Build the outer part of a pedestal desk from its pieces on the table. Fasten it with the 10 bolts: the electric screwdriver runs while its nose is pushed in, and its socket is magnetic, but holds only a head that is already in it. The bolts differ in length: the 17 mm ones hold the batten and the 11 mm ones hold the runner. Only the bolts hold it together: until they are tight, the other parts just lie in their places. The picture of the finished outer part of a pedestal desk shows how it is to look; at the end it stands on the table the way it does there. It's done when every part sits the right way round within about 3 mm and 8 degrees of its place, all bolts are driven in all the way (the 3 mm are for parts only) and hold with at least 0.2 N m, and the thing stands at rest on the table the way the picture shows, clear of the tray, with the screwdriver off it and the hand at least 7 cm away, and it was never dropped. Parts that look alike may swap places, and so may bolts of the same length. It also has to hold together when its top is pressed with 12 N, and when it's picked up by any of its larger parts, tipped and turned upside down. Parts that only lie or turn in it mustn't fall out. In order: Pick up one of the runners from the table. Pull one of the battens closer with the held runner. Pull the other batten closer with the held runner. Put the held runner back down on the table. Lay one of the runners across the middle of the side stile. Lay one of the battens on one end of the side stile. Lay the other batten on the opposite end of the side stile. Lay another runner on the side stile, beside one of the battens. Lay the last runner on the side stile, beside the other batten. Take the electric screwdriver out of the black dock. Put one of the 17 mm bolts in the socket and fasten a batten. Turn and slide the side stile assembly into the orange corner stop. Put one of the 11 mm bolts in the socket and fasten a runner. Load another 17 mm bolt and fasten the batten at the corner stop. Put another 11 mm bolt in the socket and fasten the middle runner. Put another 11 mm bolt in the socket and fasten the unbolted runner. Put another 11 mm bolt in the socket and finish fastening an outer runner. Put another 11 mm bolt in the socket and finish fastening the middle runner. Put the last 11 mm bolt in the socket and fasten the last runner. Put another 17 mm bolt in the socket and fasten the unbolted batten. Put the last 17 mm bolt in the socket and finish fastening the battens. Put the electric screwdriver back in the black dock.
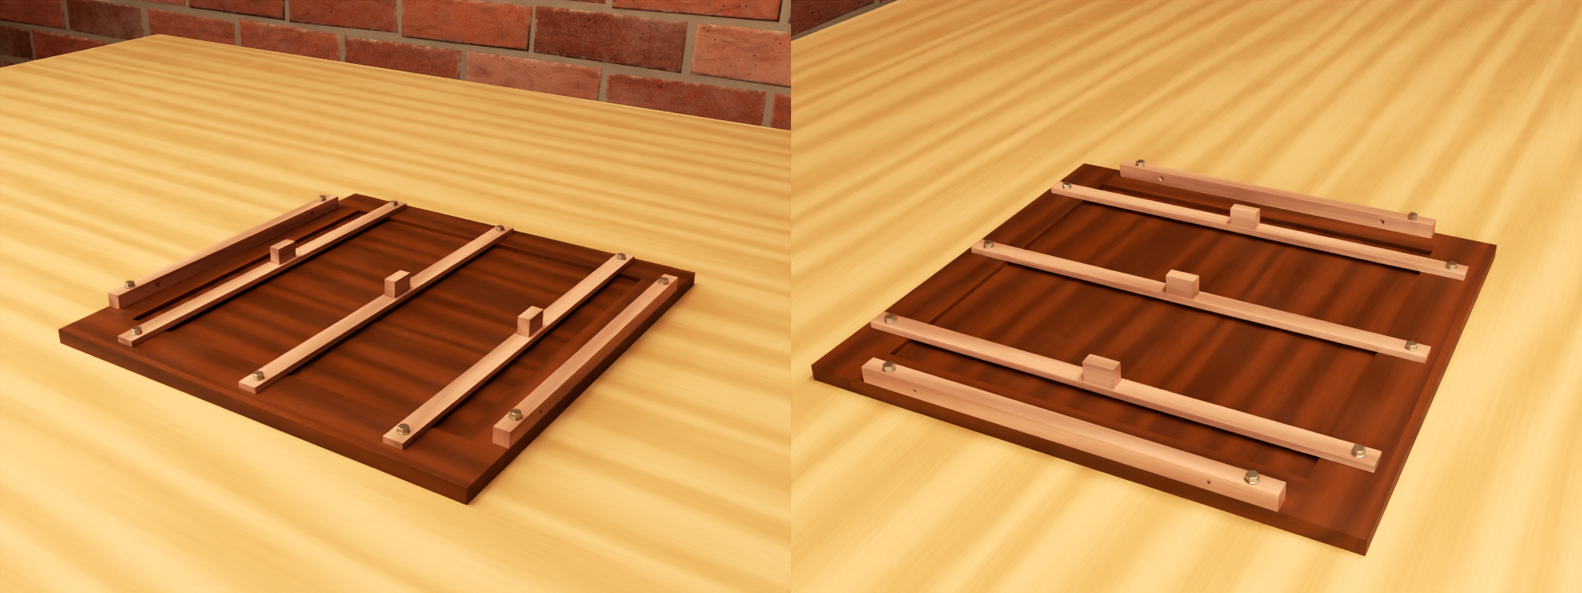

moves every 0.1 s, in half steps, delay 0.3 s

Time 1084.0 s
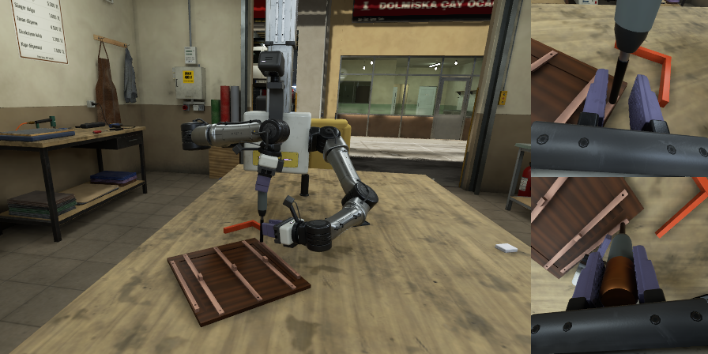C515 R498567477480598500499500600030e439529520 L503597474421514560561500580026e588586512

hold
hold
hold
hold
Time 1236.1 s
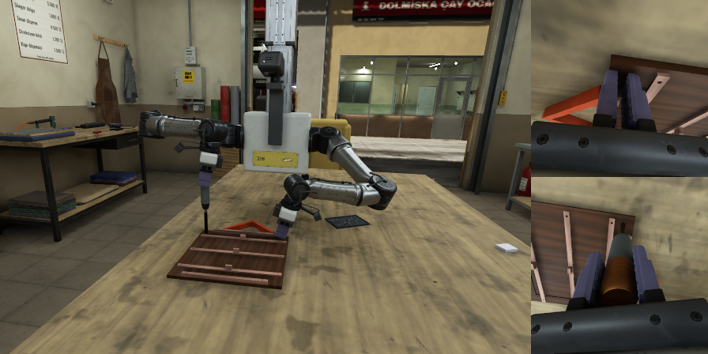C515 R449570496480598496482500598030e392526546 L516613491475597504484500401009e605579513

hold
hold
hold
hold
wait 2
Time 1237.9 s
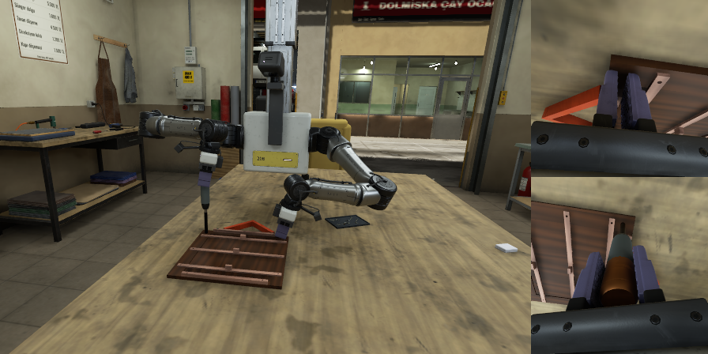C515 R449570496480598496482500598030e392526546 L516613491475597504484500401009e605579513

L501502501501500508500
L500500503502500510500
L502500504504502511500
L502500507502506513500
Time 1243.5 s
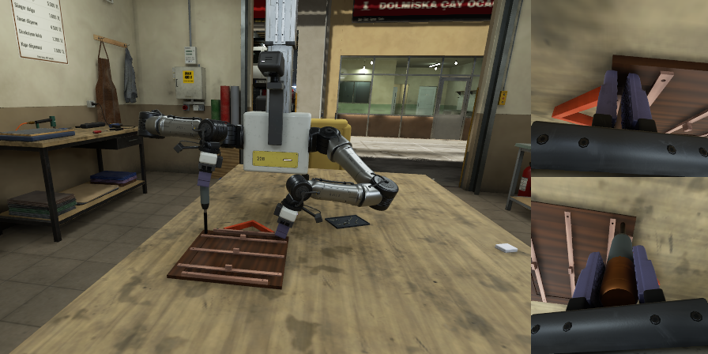C515 R449569496480598496482500598030e392526546 L516613492470595506476499403009e607579514

R500498500500500500500 L500500500500500500500
hold
hold
hold
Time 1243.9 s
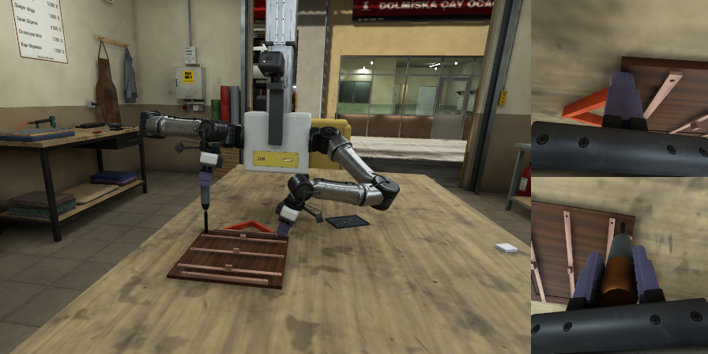C515 R449570496480598496482500598030e392526546 L517613494469595508472499404000e608580514

hold
hold
hold
hold
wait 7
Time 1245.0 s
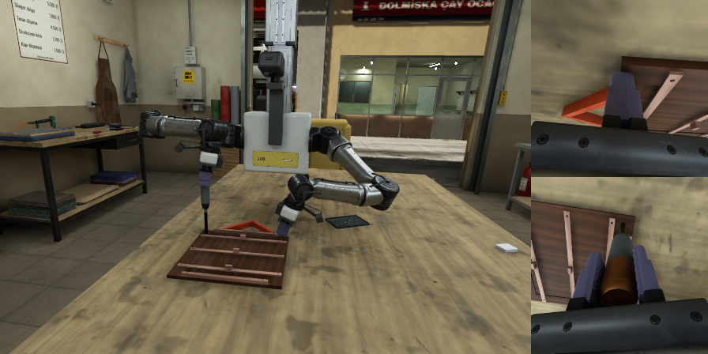C515 R449569496480598496482500598030e392526546 L516613494469595508473499404000e608580514

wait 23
L500498500500500500514
L499494499500500500507
L499488499499498499513
L494482498498496493500
L487480499498494487516
L477486499497492479500
L473492497495488472514
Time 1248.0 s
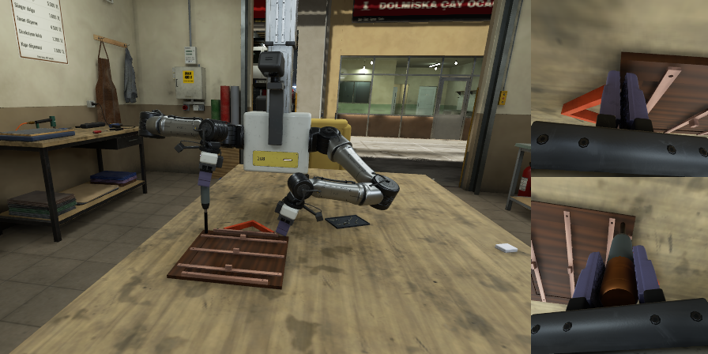C515 R449569496480598496482500598030e392526546 L516610494471595507474499403004e607578513

L470496498494486471500
L472498499494486471503
L479498500496490478500
L486498498498494485500
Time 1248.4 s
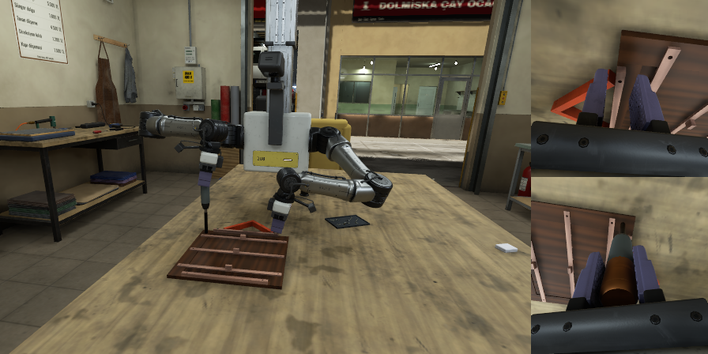C515 R449569496480598496482500598030e392526546 L511608493488599502482500402027e596575508

L494500500
hold
L500500500499500499500
hold
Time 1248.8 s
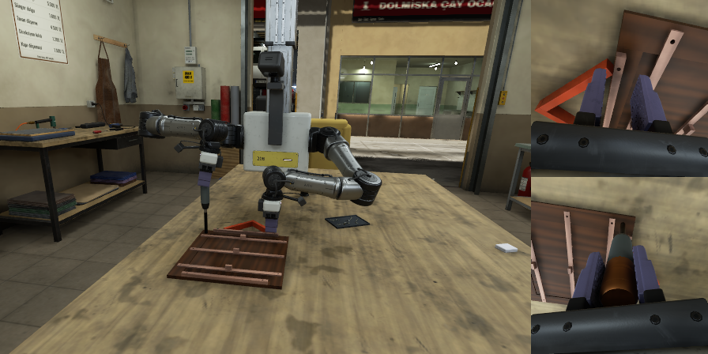C515 R449569496480598496482500598030e392526546 L508608493500600500487500401030e588572505

hold
hold
hold
hold
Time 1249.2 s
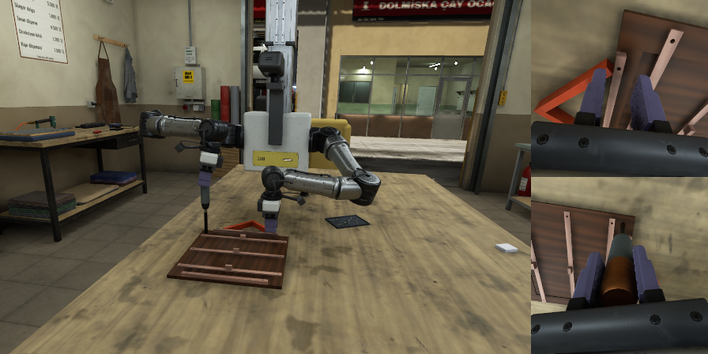C515 R449569496480598496482500598030e392526546 L507608493500600499487500401030e587572505

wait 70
R500498500 L500498500
R500490500 L500490500
R500476500e500478500 L500476500e503476500
R500460500e500460500 L500462500e501458501
R499448499e500446500 L500450497e503446503
R499442499e500440500 L500444497e501442501
R500434500e500432500 L500436500e501434501
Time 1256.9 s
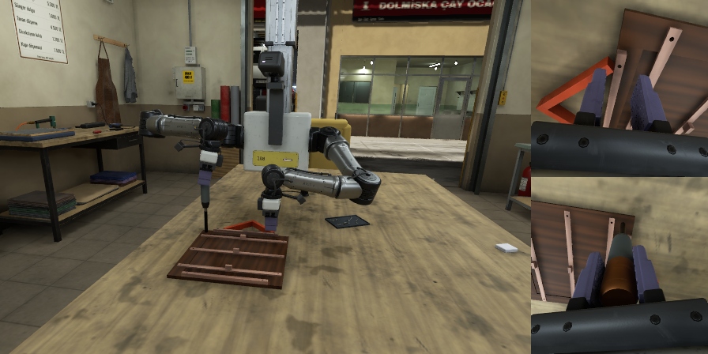C515 R449566497480598496482500598030e392522546 L508605493500600500487500401030e588568505

R500428500e500428497 L500432500e502430504
R500428500e498428496 L500430500e500428506
R501432499e497430495 L500432500e501430508
R500438500e495436493 L500440500e501436511
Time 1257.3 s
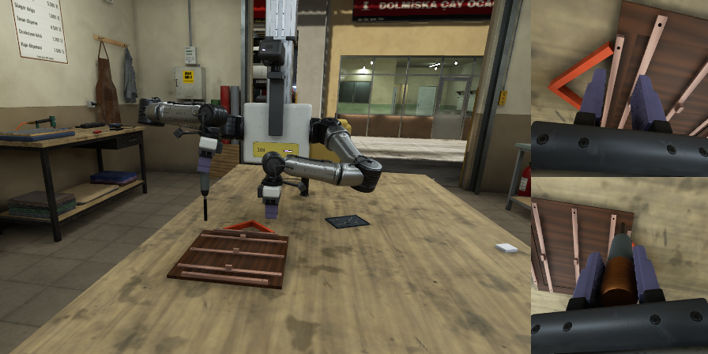C515 R449554497480598496482500598030e392509547 L508592493500600499487499401030e588555504

R500448500e494446492 L500450500e499446513
R500458500e494458492 L500460500e498458514
R500474500e494472492 L500474500e498472514
R500488500 Le499486513
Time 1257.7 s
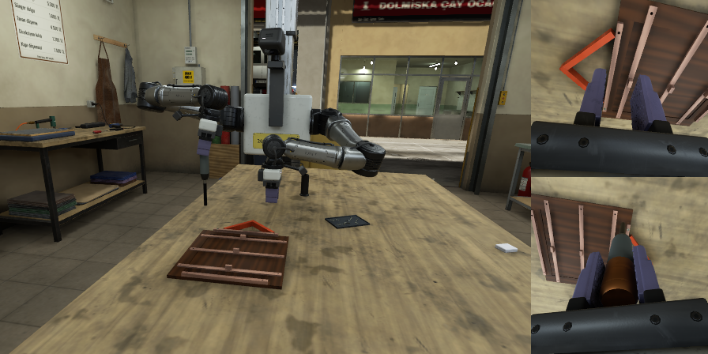C515 R449541496480598496482500598030e393496547 L508579493500600499487499401030e588542503

Re497496495
R500498500
hold
hold
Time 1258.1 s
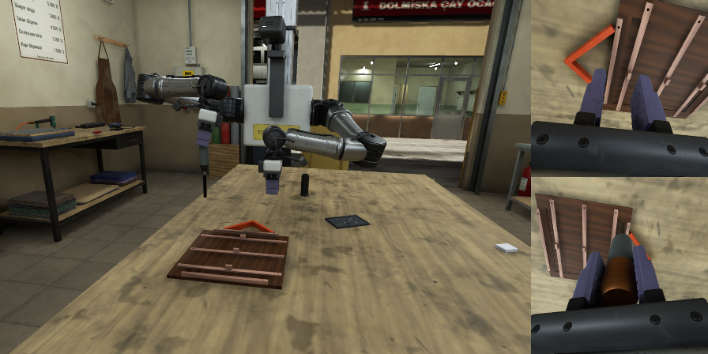C515 R449536496480598496482500598030e392492546 L508574493500600500487500401030e588538505

L499496499
hold
B500499505
B500498517
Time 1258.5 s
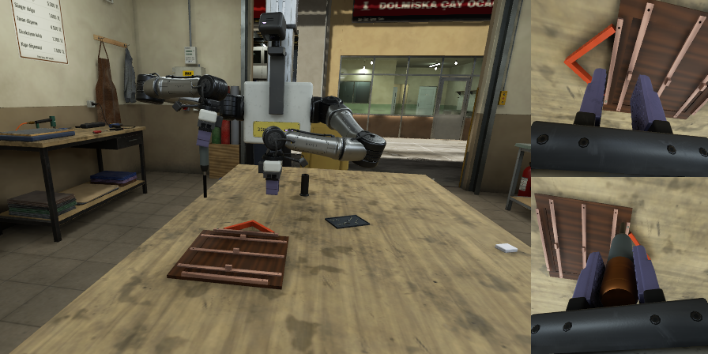C515 R449536496480598496482500598030e392493546 L508575493500600500487500401030e588538505

B500496533
B500493549
B499491562
B499490570
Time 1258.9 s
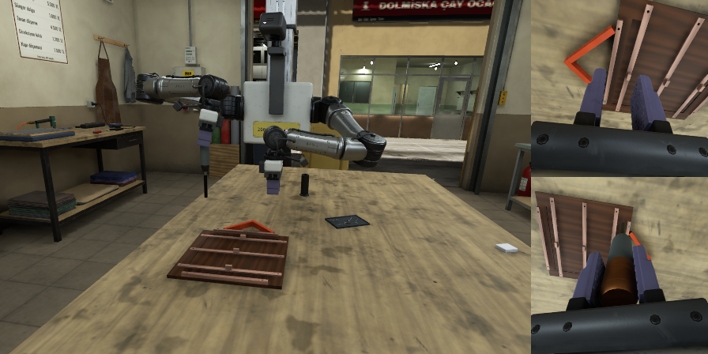C515 R452536495480598495479500598030e394493541 L510575493500600500490500401030e592538508

B499490573
B498490572
B497491566
B498492556
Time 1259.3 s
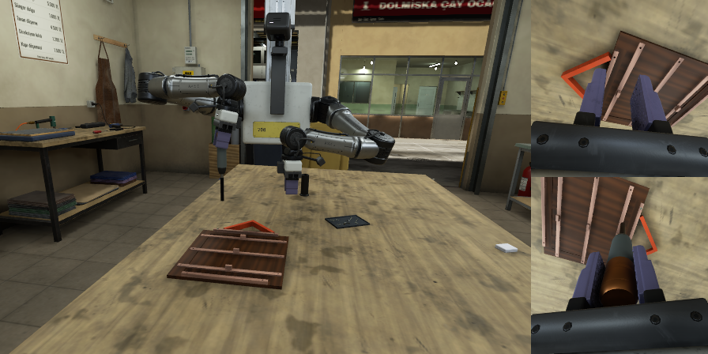C515 R470536486481598492462500593030e406493519 L528575495500600500508500400030e606538525

B498494542
B499497526
B500499510
hold
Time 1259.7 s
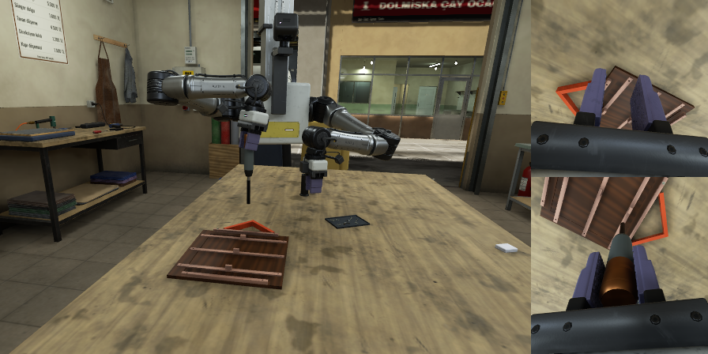C515 R490536481483598489446500584030e420493504 L546575500500600500526500403030e616538543

hold
hold
hold
hold
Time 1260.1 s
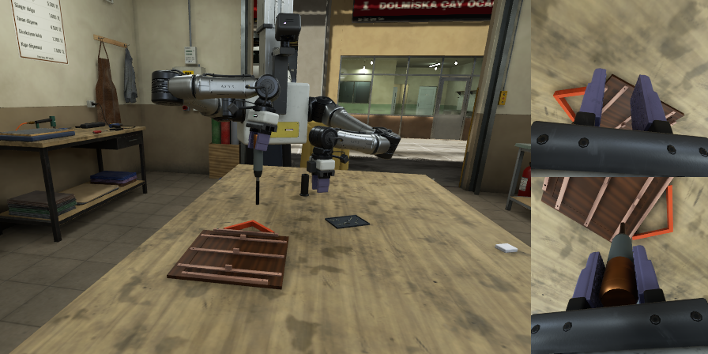C515 R494536480483598488444500583030e421493502 L549574501500600500529499404030e617538545

hold
hold
hold
hold
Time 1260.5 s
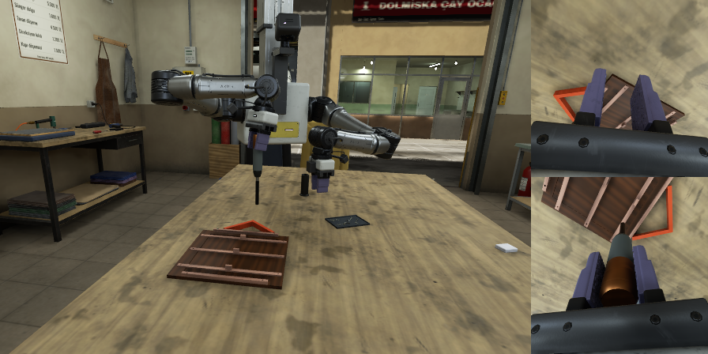C515 R494536480483598488444500583030e421493502 L549574501500600500528500404030e617538545

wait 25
L500500500500500500518
R504498501 L503502503500504500500
R511500502500496500500 L509506505500512500540
R524500503500492500500 L522510511499526499540
R536500505500490500500 L535514521496540499540
R553502507500486500500 L549518532496556499540
R566504510501482499500 L559522542496570496540
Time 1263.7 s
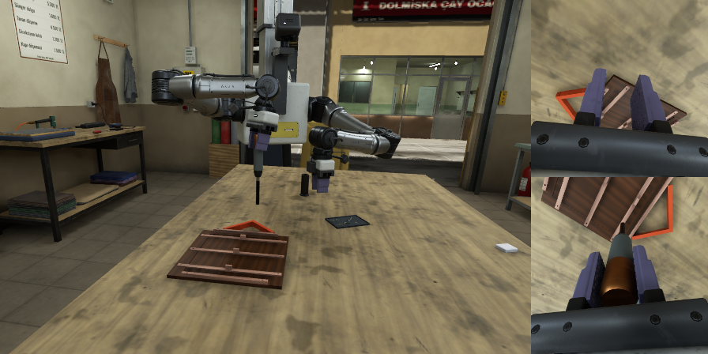C515 R495536481484598488442500582030e424493502 L550575502500600500523499403037e619538546

R577504512501480499500 L568526547496578496534
R583504512500478500500 L571530547496582496500
R586506512500476500500e577496488 L572530545495582493500
R586506512500476500500 L571530544494584492500
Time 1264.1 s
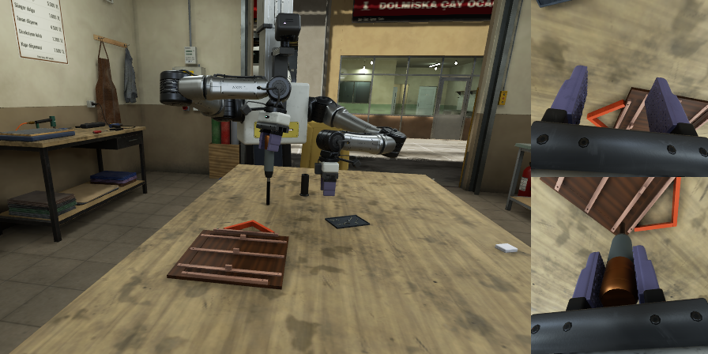C515 R506537482485598487434500575030e434493498 L560579509502600496480496402073e631538556

R583506512500478500500 L568528544495582493500
R582506513500478500500 L568528544497582492500
R572504513500480500500 L562524539497574492500
R557502508500484500500 L552520532497562492500
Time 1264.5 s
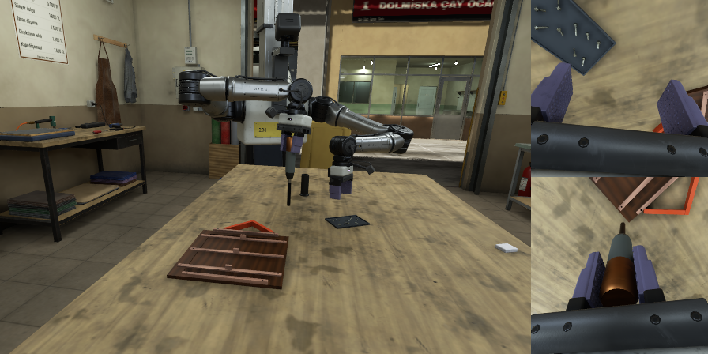C515 R524538484487598485422500563030e450493496 L575586518502600491429495430093e643535570

R540502503500488500500 L535516523497546495500
R527502503500492500500 L522510517498530496500
R514500502 L512506511500516497500
R507498501
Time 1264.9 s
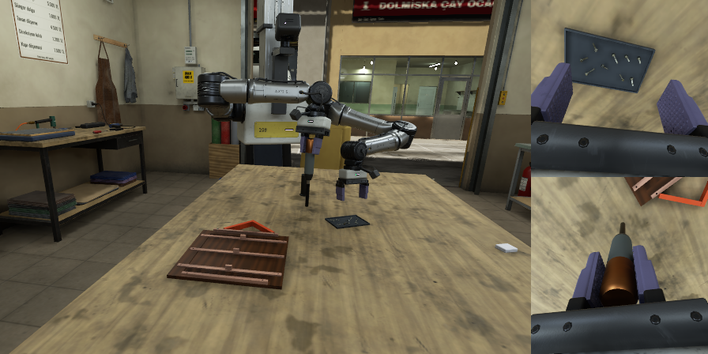C515 R538540486489598484415499552030e462494496 L587590526503599487404499472093e650532582

hold
hold
hold
hold
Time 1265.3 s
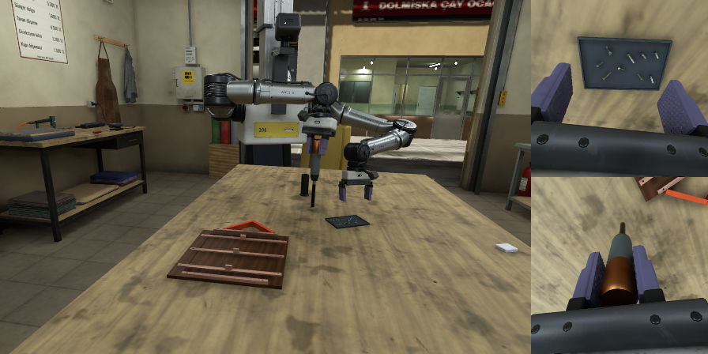C515 R541540487489598483414499550030e464494497 L589591528503599487401500483093e651532584

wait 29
L500500500500498500476
L499502501500492503500
L496506502503484505460
L492514506505470510460
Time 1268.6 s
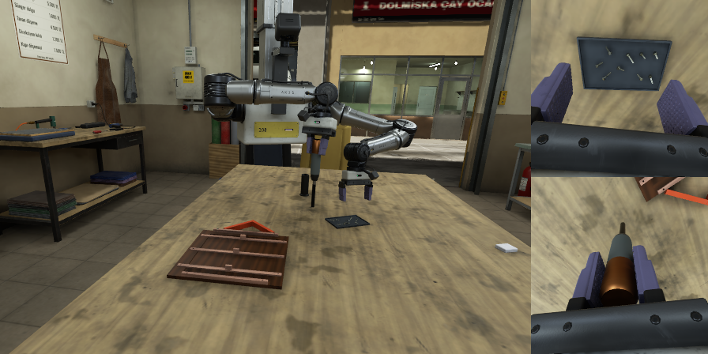C515 R541540487489598483414499550030e464494497 L589591528503599487402500482093e651532584

L489520509507456514460
L487528515509442516460e498516506
Re499492501 L484532518514432518460
L483534517517426517460
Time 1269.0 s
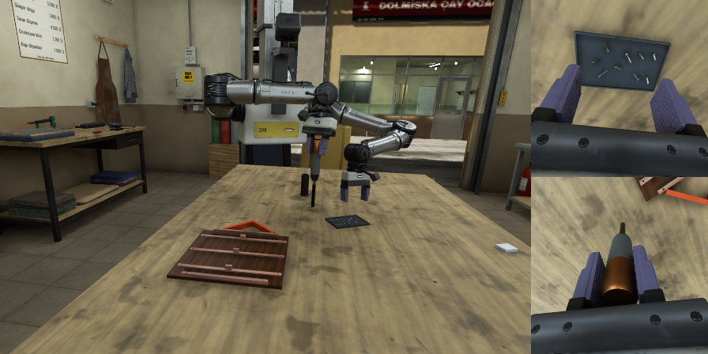C515 R541540487489598483414499550030e464494497 L588593528500599489406496467067e651534584

L481534515518426519467
L482534514518428516500
L484534512518434513500
L486532509515446510500
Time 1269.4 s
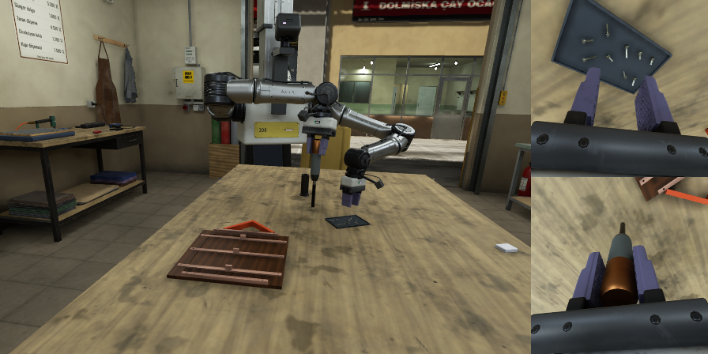C515 R541540487490598483414499550030e464494497 L585600532491600497434491426031e650539586

L491528508512458508500
L496520504509474505500
L499512501506486502500
L500506500
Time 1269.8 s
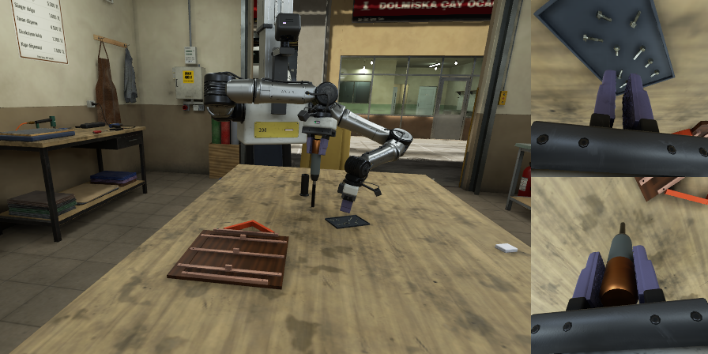C515 R541540487489598483414499550030e464494497 L582607534482598502472497404012e649544588

hold
hold
hold
hold
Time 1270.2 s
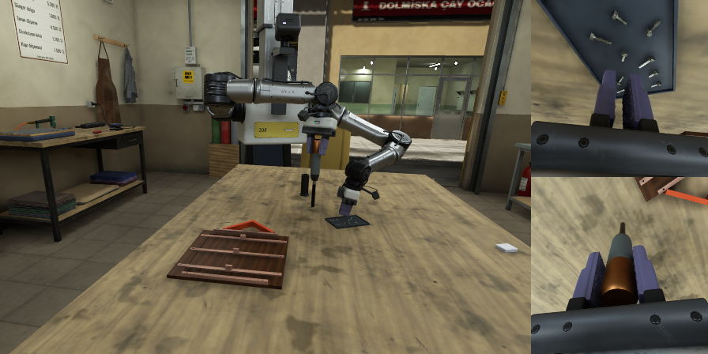C515 R541540487489598483414499550030e464494497 L581609535480598504481500402012e648545588

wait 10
L500502500
L500506500
L501508499
L501510499
L500510500
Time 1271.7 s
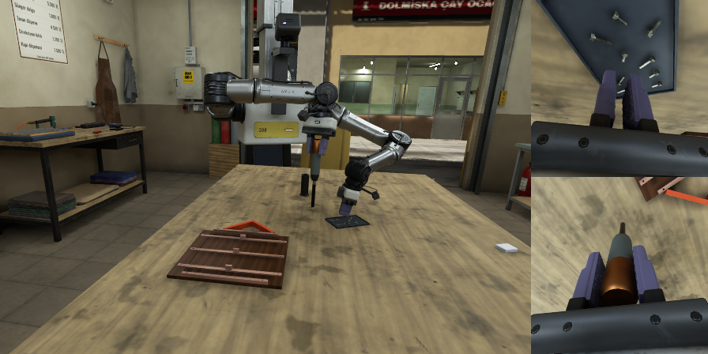C515 R541540487489598483414499550030e464494497 L581609535480598504481500402012e648545588

L500510500
L500510500
L500510497
L499510499
